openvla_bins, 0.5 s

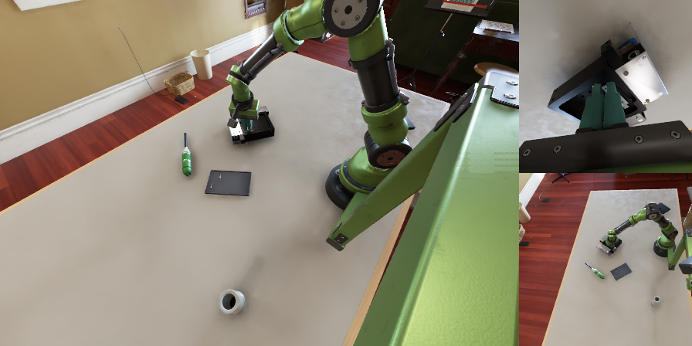R -46 -182 712, 5 35 93, -98 -14 10, 6. Camera 537, 0 -59 -81

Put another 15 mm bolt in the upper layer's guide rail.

129 129 129 128 128 128 0
